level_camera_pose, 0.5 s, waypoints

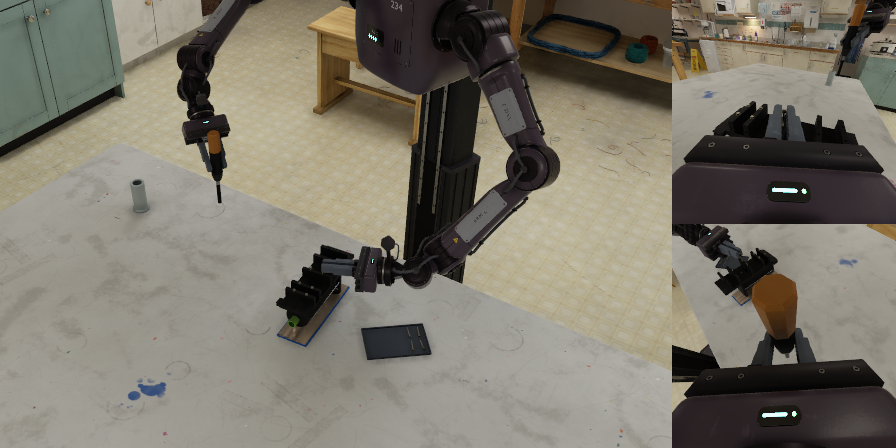R -286 1093 1664, 31 64 -70, -91 0 -40, 28. L -6 1192 1394, -98 7 19, 19 1 98, 6. Base. Camera 1332, 1 61 79, 100 -1 0
R428773666531564430409500460028 L499798598402507519519501598006 B500500500

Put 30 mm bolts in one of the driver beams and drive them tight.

R428773666530565430408500460000 L499801598402507519519500598004
